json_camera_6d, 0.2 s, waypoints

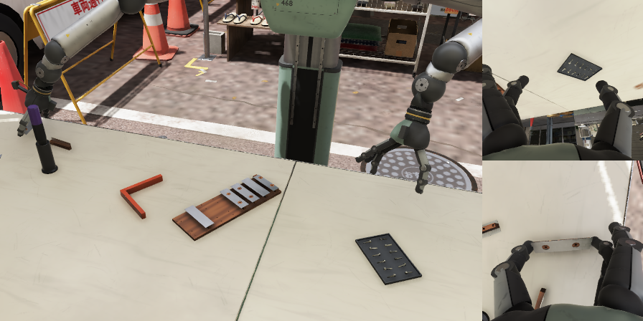R -731 -128 1557, -51 68 53, 11 -56 82, 91, tips 0 -56 145, 23 78 145, 0 52 147, -23 84 143. L 392 42 1140, -26 94 22, 66 34 -67, 111, tips 0 66 145, 23 -103 129, 0 -63 147, -23 -102 129. Base. Camera 808, 1 -83 -56
{"right": {"position": [-0.731, -0.128, 1.557], "rotation": [-0.852, -0.477, -0.215, 0.105, -0.558, 0.823], "gripper": 0.091, "thumb": [0.000, -0.056, 0.145], "index": [0.023, 0.078, 0.145], "middle": [0.000, 0.052, 0.147], "ring": [-0.023, 0.084, 0.143]}, "left": {"position": [0.392, 0.042, 1.140], "rotation": [0.704, 0.027, 0.710, 0.661, 0.341, -0.668], "gripper": 0.111, "thumb": [0.000, 0.066, 0.145], "index": [0.023, -0.103, 0.129], "middle": [0.000, -0.063, 0.147], "ring": [-0.023, -0.102, 0.129]}, "base": [0.000, 0.000, 0.000]}

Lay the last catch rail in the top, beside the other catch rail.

{"right": {"position": [-0.731, -0.128, 1.557], "rotation": [-0.852, -0.477, -0.214, 0.106, -0.558, 0.823], "gripper": 0.076, "thumb": [0.000, -0.044, 0.146], "index": [0.023, 0.078, 0.145], "middle": [0.000, 0.034, 0.146], "ring": [-0.023, 0.089, 0.140]}, "left": {"position": [0.392, 0.042, 1.140], "rotation": [0.703, 0.028, 0.711, 0.662, 0.342, -0.667], "gripper": 0.111, "thumb": [0.000, 0.066, 0.145], "index": [0.023, -0.104, 0.128], "middle": [0.000, -0.064, 0.147], "ring": [-0.023, -0.102, 0.129]}, "base": [0.001, 0.000, 0.000]}
